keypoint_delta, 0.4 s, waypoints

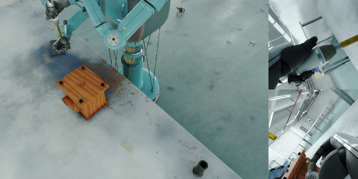R -371 887 918, 66 -12 -74, -74 4 -67, 0, tips 17 40 106, 19 53 107, 6 44 68. L -391 659 874, -30 37 -88, 95 5 -30, 0, tips 66 -95 79, 21 -30 74, 5 -29 61. Base. Camera 1042, 1 80 59, 100 -1 0

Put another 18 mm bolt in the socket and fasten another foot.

R499500501500487503500486503t500500499i500498498m500500500 L498503502501500499501500499t498500500i500499493m501495496 B500501500
